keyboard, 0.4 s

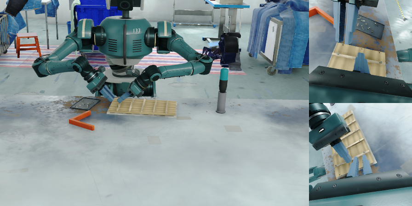R -181 637 1755, 68 74 -3, -24 18 -95, 13. L -144 665 1803, -74 68 5, 7 1 100, 0. Base. Camera 705, 1 35 94, 100 -3 0

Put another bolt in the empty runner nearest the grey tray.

R> a36 r6 w26 i24 e19 j3 z3
